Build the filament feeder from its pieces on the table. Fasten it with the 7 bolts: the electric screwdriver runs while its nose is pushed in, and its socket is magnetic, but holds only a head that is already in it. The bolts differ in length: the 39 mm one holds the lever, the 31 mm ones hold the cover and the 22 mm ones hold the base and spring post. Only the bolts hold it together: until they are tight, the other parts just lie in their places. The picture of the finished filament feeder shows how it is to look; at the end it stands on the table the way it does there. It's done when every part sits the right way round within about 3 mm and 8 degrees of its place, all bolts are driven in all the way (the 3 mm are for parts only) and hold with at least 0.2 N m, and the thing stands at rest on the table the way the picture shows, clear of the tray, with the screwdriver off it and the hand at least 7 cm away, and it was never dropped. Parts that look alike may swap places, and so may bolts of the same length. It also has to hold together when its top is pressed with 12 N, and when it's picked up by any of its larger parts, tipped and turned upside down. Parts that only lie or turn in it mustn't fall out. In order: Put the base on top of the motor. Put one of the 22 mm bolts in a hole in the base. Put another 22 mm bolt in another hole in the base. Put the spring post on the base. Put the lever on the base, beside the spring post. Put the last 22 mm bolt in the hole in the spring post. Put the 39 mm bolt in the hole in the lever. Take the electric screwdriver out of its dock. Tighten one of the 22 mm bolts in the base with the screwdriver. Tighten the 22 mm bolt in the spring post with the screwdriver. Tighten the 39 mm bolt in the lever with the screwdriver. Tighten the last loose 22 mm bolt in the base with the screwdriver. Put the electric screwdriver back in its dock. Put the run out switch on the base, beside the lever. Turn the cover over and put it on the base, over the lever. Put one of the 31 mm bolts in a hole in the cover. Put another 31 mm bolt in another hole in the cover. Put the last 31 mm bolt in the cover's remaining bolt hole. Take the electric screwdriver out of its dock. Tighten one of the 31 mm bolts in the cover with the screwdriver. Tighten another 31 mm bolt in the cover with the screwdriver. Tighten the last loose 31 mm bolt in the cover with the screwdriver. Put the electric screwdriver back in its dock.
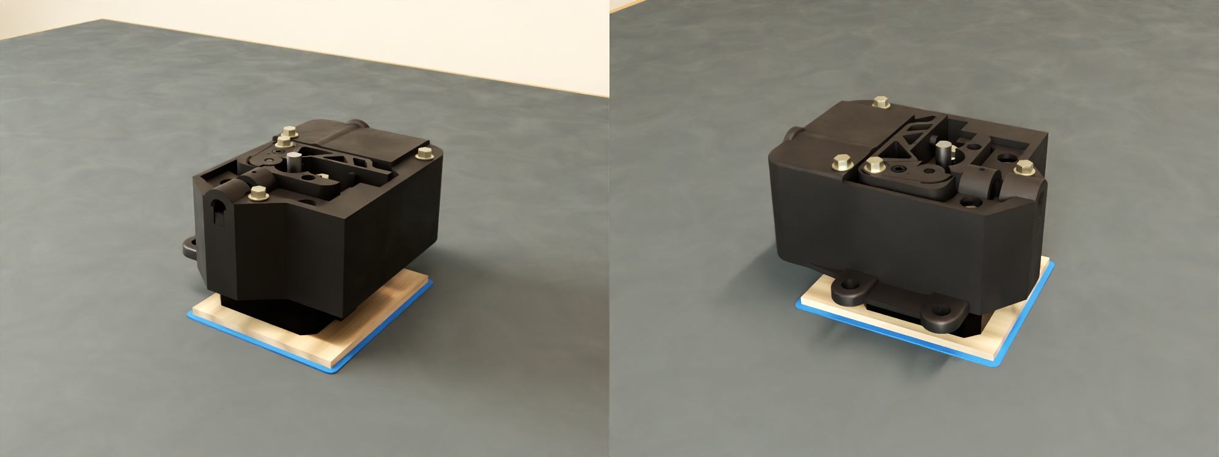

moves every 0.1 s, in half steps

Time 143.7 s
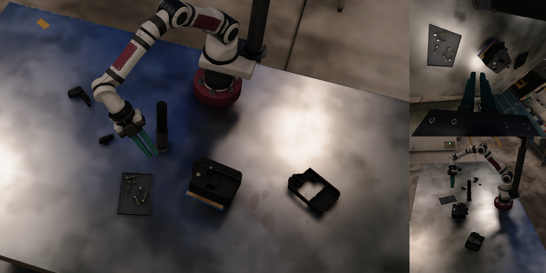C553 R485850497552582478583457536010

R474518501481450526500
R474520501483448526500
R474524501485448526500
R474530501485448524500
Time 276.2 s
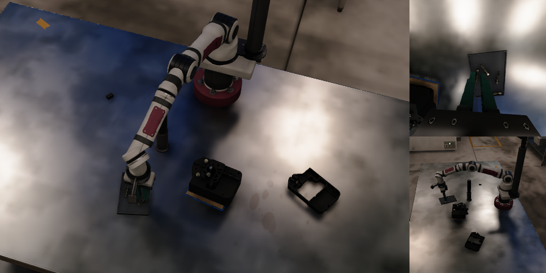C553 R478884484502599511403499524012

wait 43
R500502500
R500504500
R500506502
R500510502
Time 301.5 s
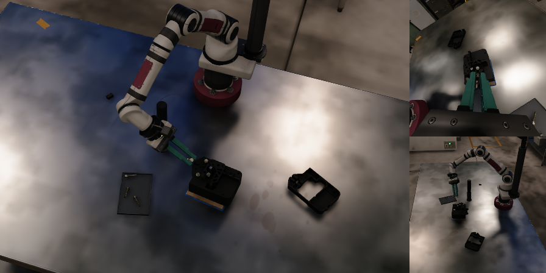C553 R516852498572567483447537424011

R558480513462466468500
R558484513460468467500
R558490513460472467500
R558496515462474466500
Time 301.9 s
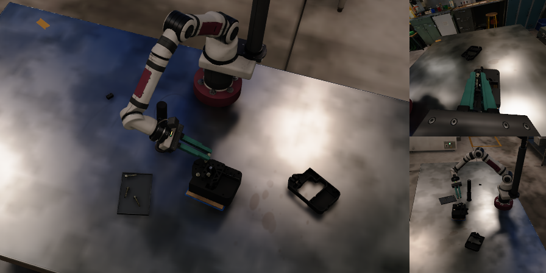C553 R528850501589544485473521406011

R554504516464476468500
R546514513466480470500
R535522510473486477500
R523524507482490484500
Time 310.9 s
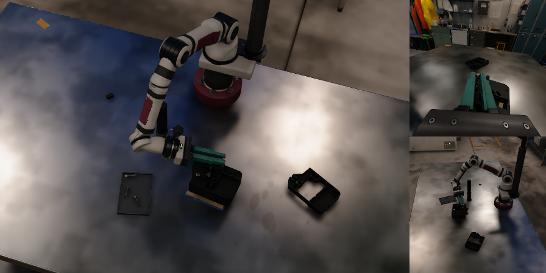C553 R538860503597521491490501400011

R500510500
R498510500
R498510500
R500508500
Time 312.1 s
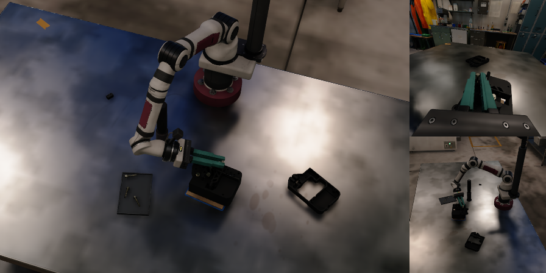C553 R538863503597521491490501400011

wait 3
R500504500
R500508500
R500510500500500500514
R500506500500500500504
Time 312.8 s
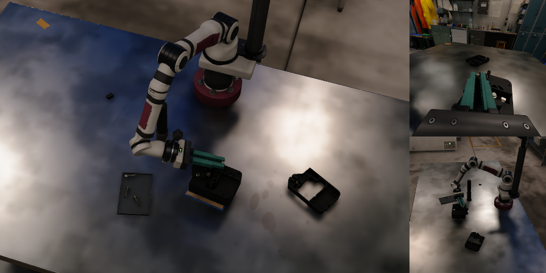C553 R538865503597521491490501400011

hold
hold
hold
hold
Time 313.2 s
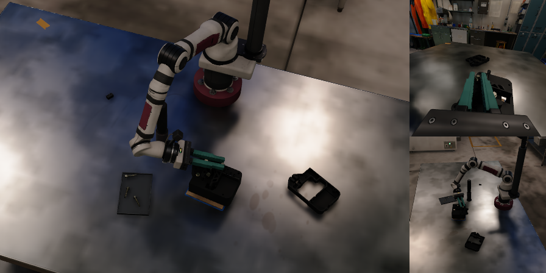C553 R538865503597521491490501400015

hold
hold
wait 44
R498500502
R494500503
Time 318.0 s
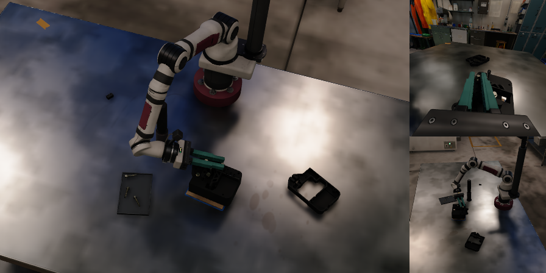C553 R538865504597521491490501400015

R492498501
R490498501
R488498501
R488496501
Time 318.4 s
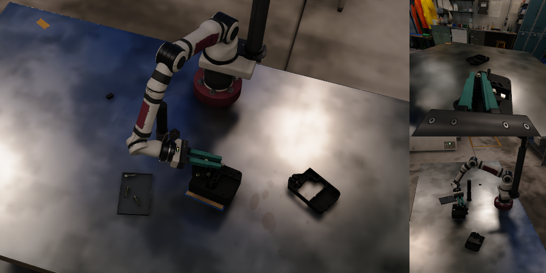C553 R535864504597521491490501400015

R488496499
R486496500
R486496502
R490496501
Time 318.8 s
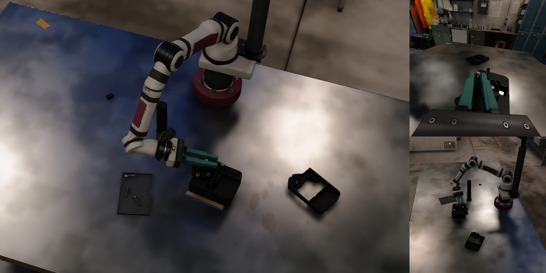C553 R533864504597521491490501400015

R492494501500500502500
R494492503
R494490503498502502500
R496488502498502502500
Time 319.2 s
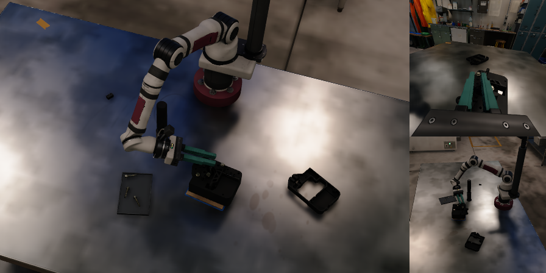C553 R531862504597522490489500401015

R496486502500502504500
R495480505499500506500
R493474507499500506500
R491466509497502510500
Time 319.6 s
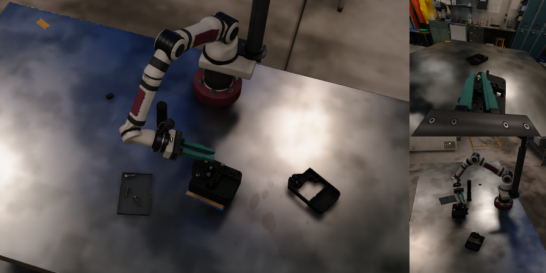C553 R530857506596527488488499401015

R485452512496504517500
R476438519495504525500
R467428526494506535500
R459426531493506543540
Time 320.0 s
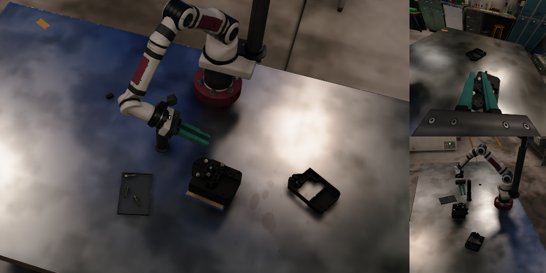C553 R524843510587547482484491402015

R452428538494504547540
R447432543498504553540
R441440547501502556537
R438454550505500558500
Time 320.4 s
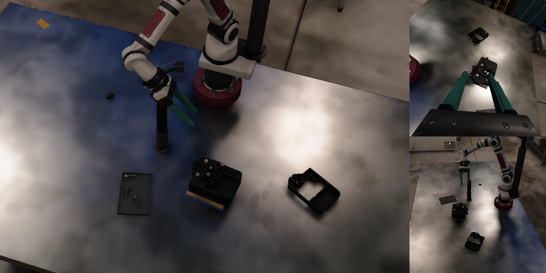C553 R511829519561576478486483403054

R436468552509500559500
R434484554514498561500
R432502557519496558500
R434518552523498554500
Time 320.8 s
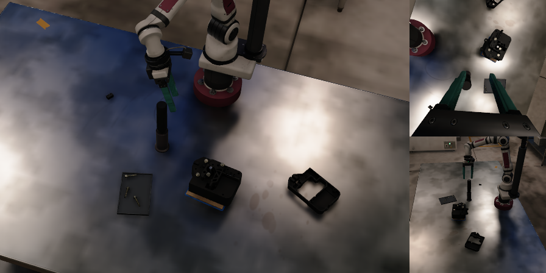C553 R497827531524596487493488401056

R445532545522498546500
R460534533516498534500
R472530522513498523500
R485520512508498513500
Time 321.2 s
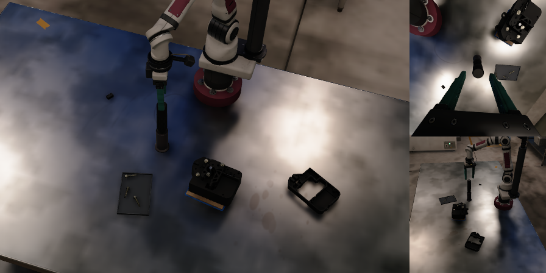C553 R489834537502600497496497400056

R495508505
R498502502
hold
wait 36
R500502500
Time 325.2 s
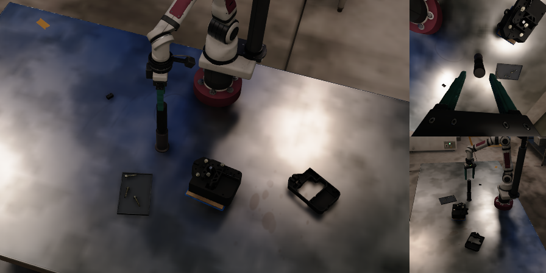C553 R488834538501600498497498400056

R502510498
R502522498500500500486
R502532498
R500544498
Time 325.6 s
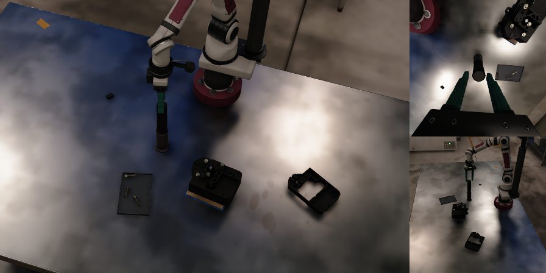C553 R489840537501600498497498400042

R500556498
R500560498
R502558500
R502552500500500500500
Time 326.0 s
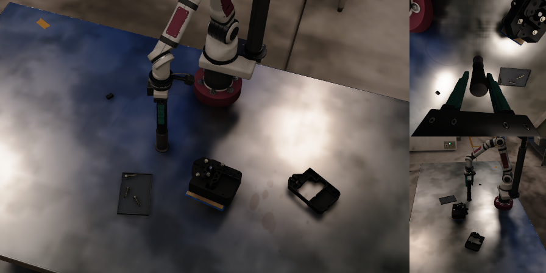C553 R489853537501600498496498400042

R500540500
R500528500
R500518500
R500508500
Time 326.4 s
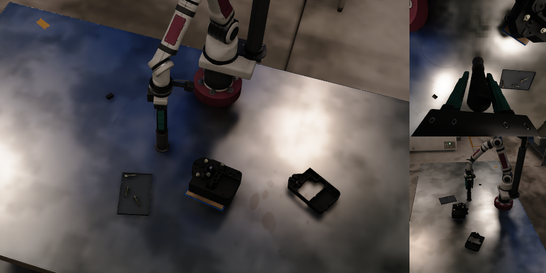C553 R489859537501600498496498400042

R500502500
hold
R500500500500500500460
R500500500500500500460
R500500500500500500461
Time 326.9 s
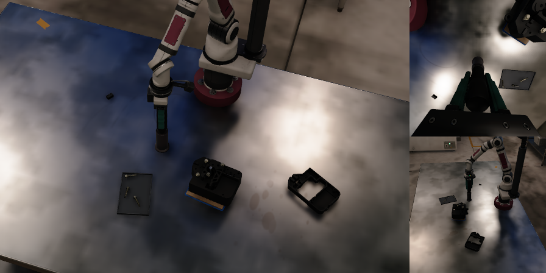C553 R489859537501600498496498400033

hold
hold
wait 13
R500496502
R500486502
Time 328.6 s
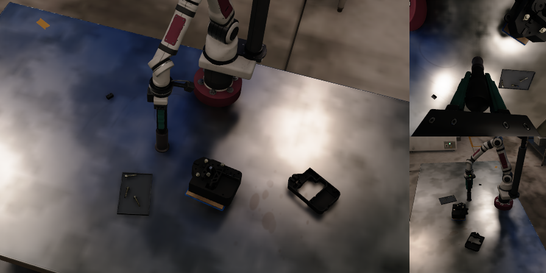C553 R489859537501600497496497400033

R500472502
R500458500
R500448498
R502442498
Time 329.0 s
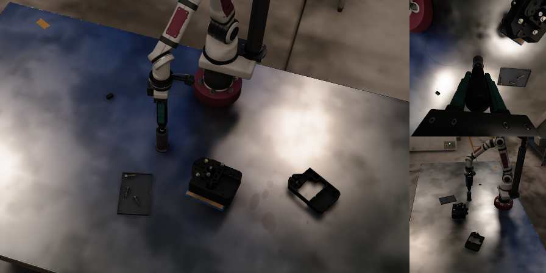C553 R489850537501600498496498400033

R500440500
R502442498500502500500
R505450491500504500500
R510462483500508500500
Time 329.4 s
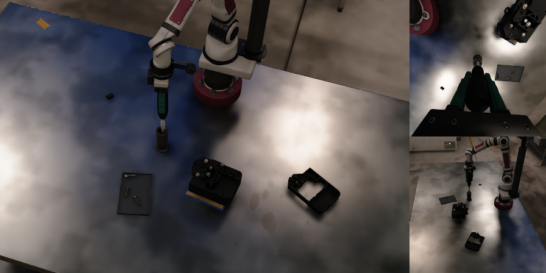C553 R489838536501600498495498400033

R519474474500516500500
R529484458500524500500
R539494443500530500500
R546498430498538498500
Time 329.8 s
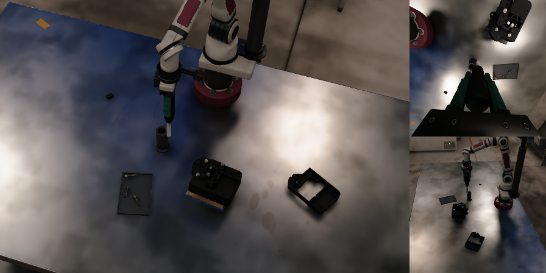C553 R496835528500600499478499402033

R555498419498544498500
R558496414498546498500
R560498414498546498500
R555498421496544499500
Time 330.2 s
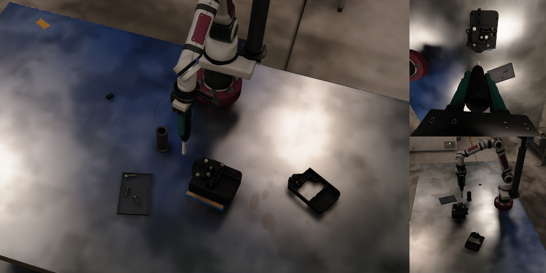C553 R509834511500600499447499415033

R548500432496538500500
R539504443498532500500
R527506460498522498500
R515508476498514498500
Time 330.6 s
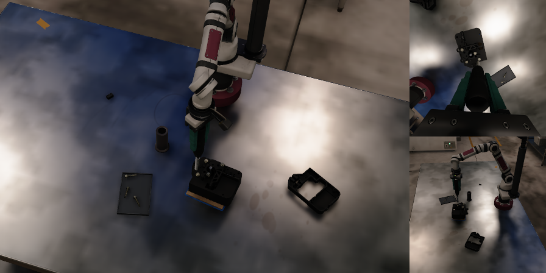C553 R518835499500600499429499430033

R506506487
R503504496
hold
hold
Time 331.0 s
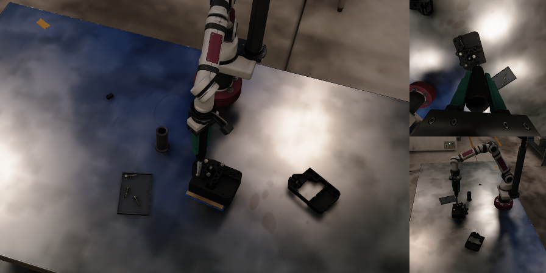C553 R519837497500600498427499432033

hold
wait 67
R498500500
R496504499
R496510499
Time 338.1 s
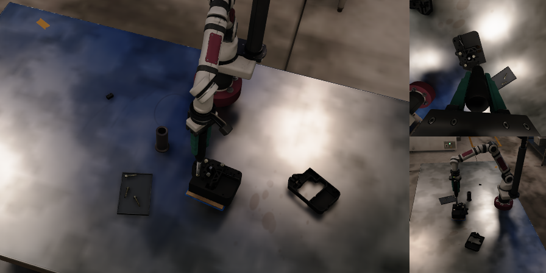C553 R518837497500600498427499432033

R498516500
R500522500
R502526500
R502520500
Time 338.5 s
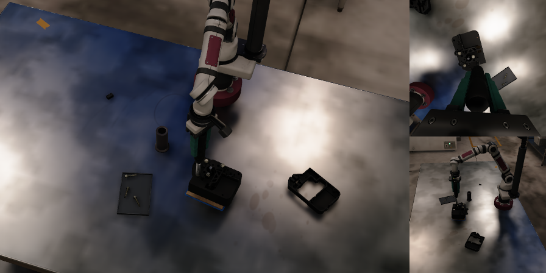C553 R518840497500600498427499432033

R500516502
hold
R500510500
R500512500
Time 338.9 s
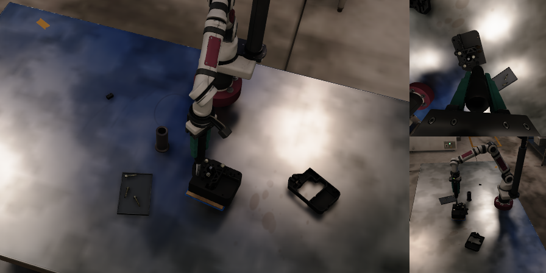C553 R518840497500600498427499432033

R500514500
hold
R500514502
hold
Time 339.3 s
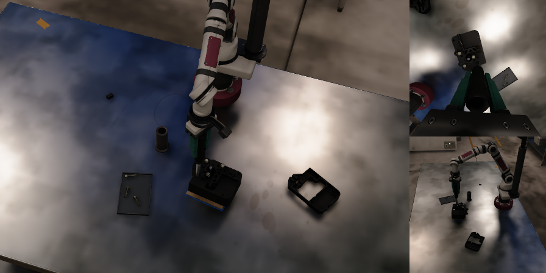C553 R518840497500600498427499432033

R500514500
R500514500500502502500
hold
R500514500
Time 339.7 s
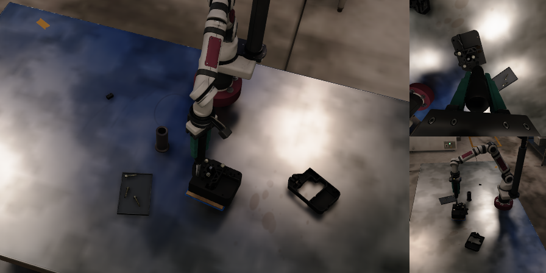C553 R518841497500600498427499432033

R500514500
hold
hold
R498514500
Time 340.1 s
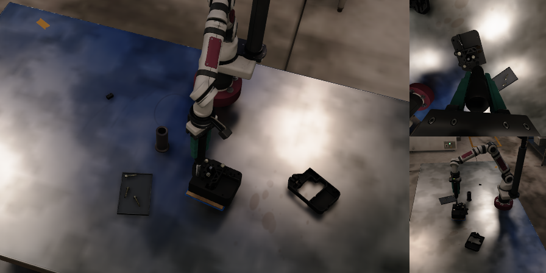C553 R518841497500600498427499432033

hold
R500514500
hold
R500514502
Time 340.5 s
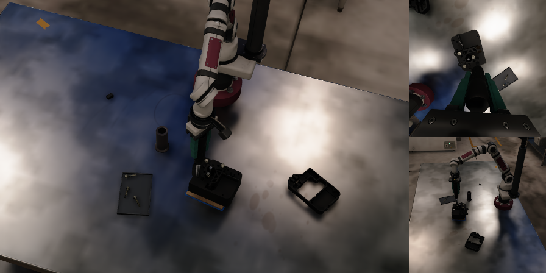C553 R518841497500600498427499432033

hold
hold
R498514500
hold
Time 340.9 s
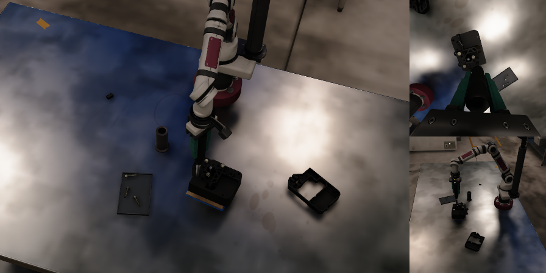C553 R518841497500600498427499432033

R500514500
R500514500
hold
hold
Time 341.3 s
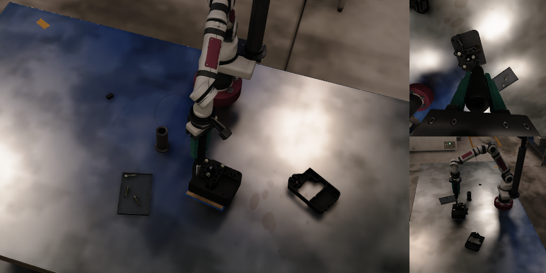C553 R518842497500600498426499432033

R498514500
hold
R500514500
hold
